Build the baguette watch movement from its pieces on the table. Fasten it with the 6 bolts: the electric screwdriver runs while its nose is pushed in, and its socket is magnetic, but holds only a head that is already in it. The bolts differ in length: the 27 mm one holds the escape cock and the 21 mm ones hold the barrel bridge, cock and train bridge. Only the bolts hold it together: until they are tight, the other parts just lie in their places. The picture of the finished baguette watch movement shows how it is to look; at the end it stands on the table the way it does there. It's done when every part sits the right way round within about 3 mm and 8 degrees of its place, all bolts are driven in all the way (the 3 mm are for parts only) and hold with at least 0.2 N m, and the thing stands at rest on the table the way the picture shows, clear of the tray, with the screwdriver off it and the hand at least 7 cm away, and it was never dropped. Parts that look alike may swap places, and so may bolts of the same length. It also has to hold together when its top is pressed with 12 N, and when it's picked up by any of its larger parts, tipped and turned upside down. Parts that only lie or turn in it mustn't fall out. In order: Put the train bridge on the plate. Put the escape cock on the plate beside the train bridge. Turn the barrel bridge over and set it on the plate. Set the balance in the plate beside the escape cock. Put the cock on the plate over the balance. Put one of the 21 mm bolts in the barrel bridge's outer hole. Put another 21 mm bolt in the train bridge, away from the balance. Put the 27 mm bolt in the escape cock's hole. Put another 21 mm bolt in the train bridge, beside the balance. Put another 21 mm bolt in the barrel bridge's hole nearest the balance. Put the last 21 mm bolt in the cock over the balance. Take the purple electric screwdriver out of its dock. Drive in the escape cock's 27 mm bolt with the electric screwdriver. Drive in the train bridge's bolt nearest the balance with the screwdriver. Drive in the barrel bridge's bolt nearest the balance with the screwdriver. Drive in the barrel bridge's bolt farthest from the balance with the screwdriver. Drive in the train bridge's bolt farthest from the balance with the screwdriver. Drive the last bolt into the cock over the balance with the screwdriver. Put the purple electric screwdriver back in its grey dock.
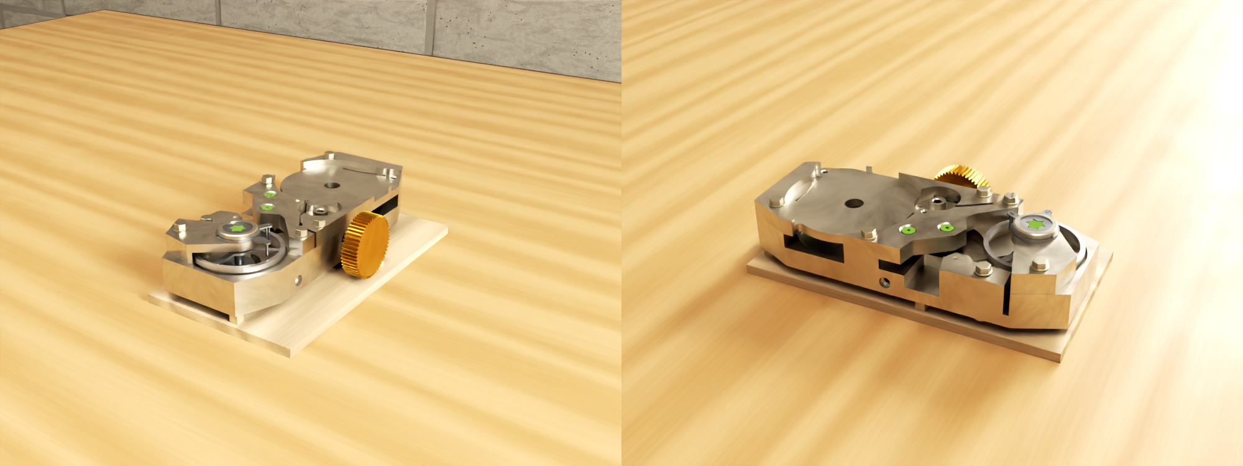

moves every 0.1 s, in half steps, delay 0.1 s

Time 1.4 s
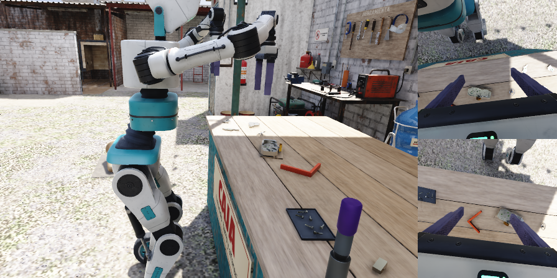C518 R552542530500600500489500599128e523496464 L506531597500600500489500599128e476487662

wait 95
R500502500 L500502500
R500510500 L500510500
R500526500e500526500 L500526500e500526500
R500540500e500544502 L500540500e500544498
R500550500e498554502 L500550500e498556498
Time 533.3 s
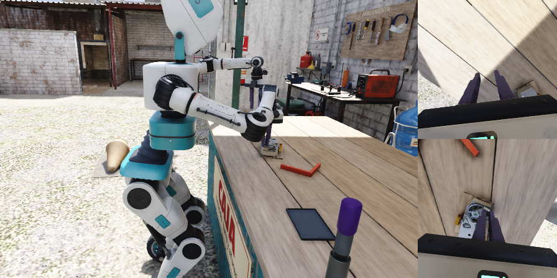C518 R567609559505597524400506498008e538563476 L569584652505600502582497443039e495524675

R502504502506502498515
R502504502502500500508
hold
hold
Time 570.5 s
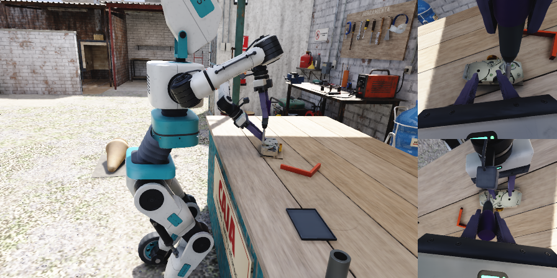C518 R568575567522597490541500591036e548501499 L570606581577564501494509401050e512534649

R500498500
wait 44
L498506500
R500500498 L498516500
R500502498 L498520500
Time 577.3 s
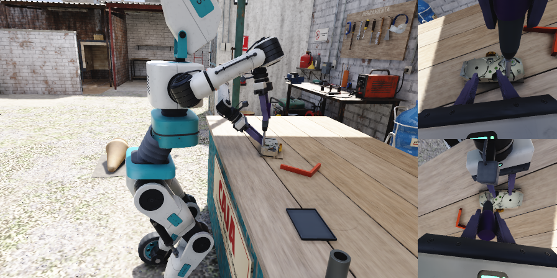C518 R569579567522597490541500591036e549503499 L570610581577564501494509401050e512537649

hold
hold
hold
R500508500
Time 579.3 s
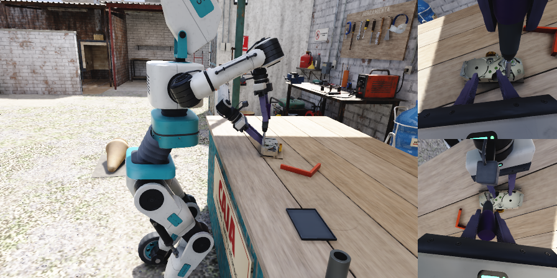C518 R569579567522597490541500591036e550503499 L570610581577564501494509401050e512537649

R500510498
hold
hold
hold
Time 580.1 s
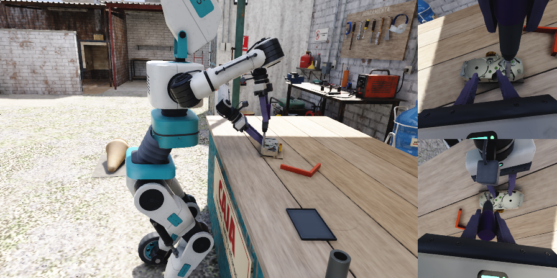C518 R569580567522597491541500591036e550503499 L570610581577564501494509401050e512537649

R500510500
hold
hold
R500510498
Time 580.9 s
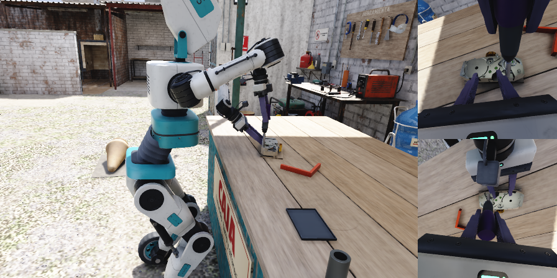C518 R569580567522597491540500592036e550503499 L570610581577564501494509401050e512537649

hold
hold
hold
hold
hold
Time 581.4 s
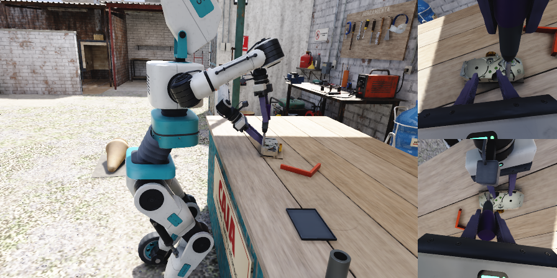C518 R569580567522597490541500591036e550504499 L570610581577564501494509401050e512537649

hold
hold
hold
hold
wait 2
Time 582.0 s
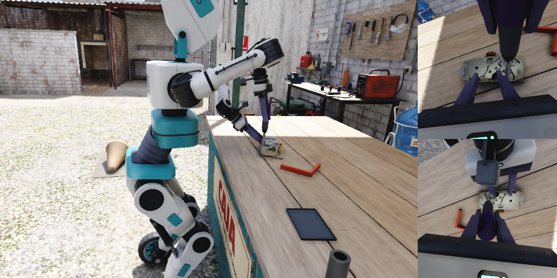C518 R569580567522597490541500591036e550504499 L570610581577564501494509401050e512537649

hold
hold
hold
hold
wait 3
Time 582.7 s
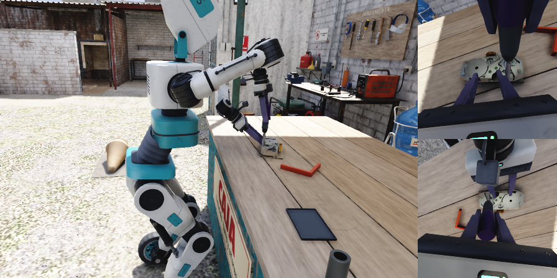C518 R569580567522597490541500591036e550504499 L570610581577564501494509401050e512537649

hold
hold
hold
hold
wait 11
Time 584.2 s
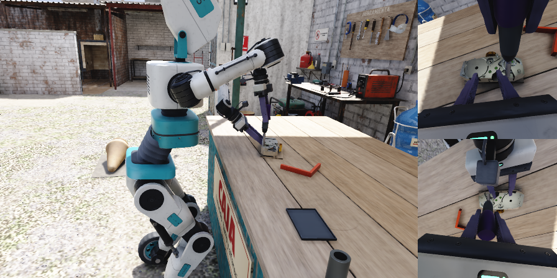C518 R569580567522597490541500591036e550504499 L570610581577564501494509401050e512537649

hold
hold
hold
hold
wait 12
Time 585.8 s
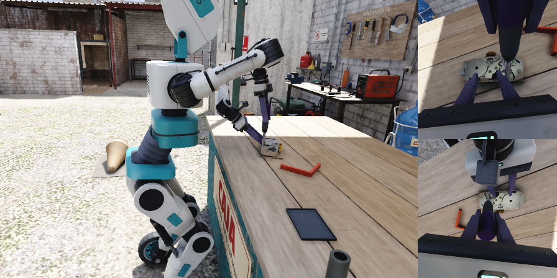C518 R569580567522597490541500591036e550504499 L570610581577564501494509401050e512537649

hold
hold
hold
hold
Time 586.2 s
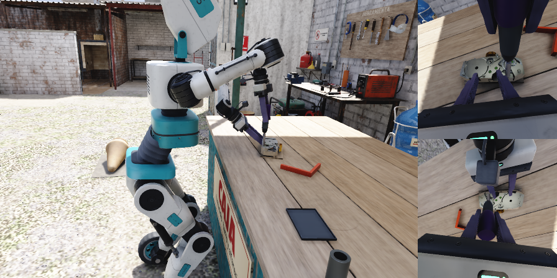C518 R569580567522597490541500591036e550504499 L570610581577564501494509401050e512537649

hold
hold
hold
hold
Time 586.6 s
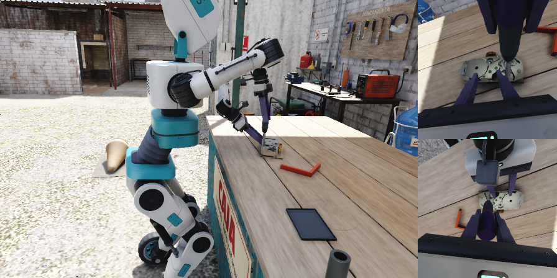C518 R569580567522597490541500591036e550504499 L570610581577564501494509401050e512537649

hold
hold
hold
hold
hold
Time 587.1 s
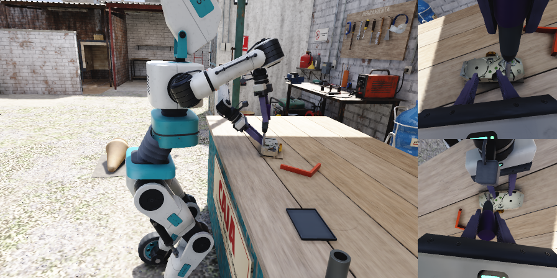C518 R569580567522597490541500591036e550504499 L570610581577564501494509401050e512537649

hold
hold
hold
hold
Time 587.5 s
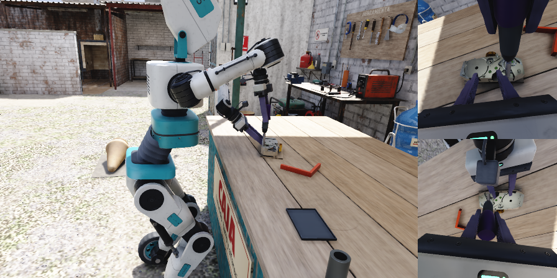C518 R569580567522597490541500591036e550504499 L570610581577564501494509401050e512537649

hold
hold
hold
hold
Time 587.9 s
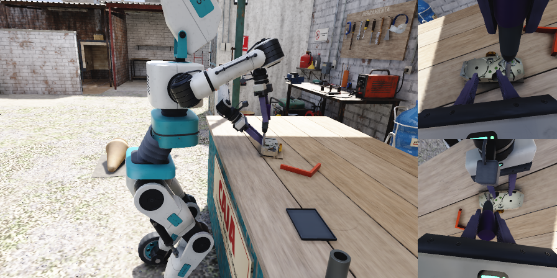C518 R569580567522597490541500591036e550504499 L570610581577564501494509401050e512537649

hold
hold
hold
hold
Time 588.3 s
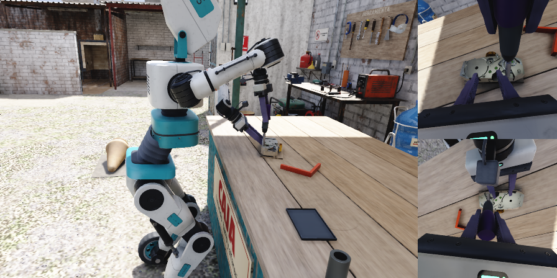C518 R569580567522597490541500591036e550504499 L570610581577564501494509401050e512537649

hold
hold
hold
hold
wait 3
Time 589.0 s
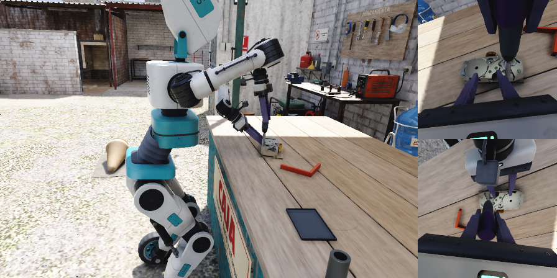C518 R569580567522597490541500591036e550504499 L570610581577564501494509401050e512537649

hold
hold
hold
hold
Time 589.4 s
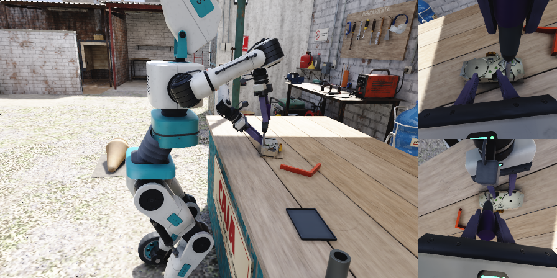C518 R569580567522597490541500591036e550504499 L570610581577564501494509401050e512537649

hold
hold
hold
hold
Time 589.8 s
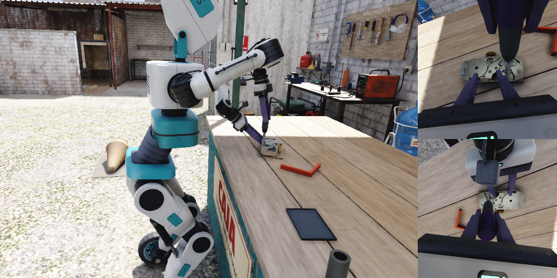C518 R569580567522597490541500591036e550504499 L570610581577564501494509401050e512537649

R502502498 L492500500
R502494498 L482490501
R502484500 L466474502500500502500
R500476500 L452456502e492470508
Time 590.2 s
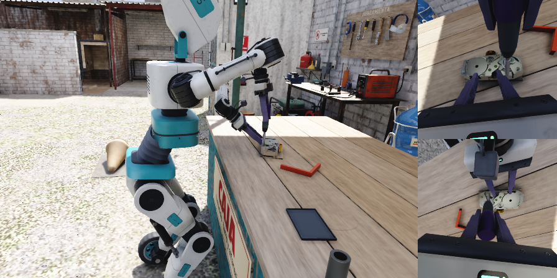C518 R569579567521597491541500591036e550503499 L567609581577564501494509401050e512537650

R500454500 L447448523493492510500
R498438500 L451446555481480525500
R498436500 L464450580474470537500e422450580
R498450500 L474458589472462543500
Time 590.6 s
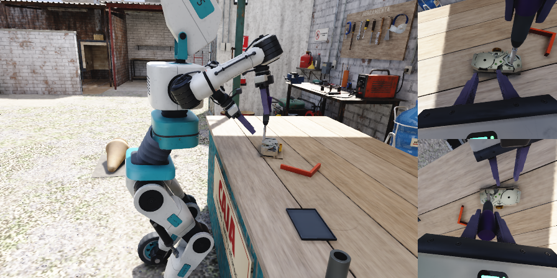C518 R569569567522597491541500591036e548501498 L556598589568573501503499400050e505529658

R498470500 L483464595472456545500
L487470599472454547500
R500496502 L491470599476452549500
L495474598482450549500
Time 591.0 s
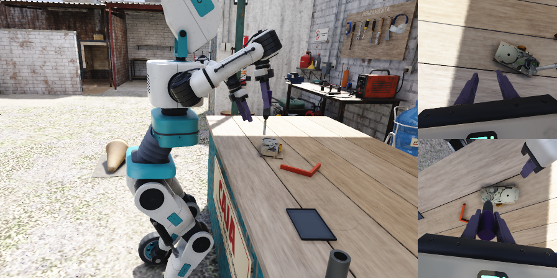C518 R569564567522597490541500591036e547497498 L552590610538592501538486409050e488523672

L497480594488454543500e492488498
L496484590494462534500
L498486574499474524500
L501490552501488512500
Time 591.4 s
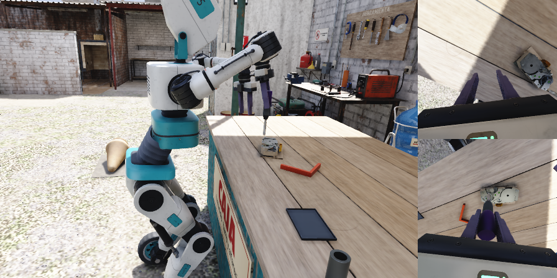C518 R569564567522597490541500591036e546498498 L552586630509600500567494426050e484521673

L499496528502496504500
L499500510
hold
hold
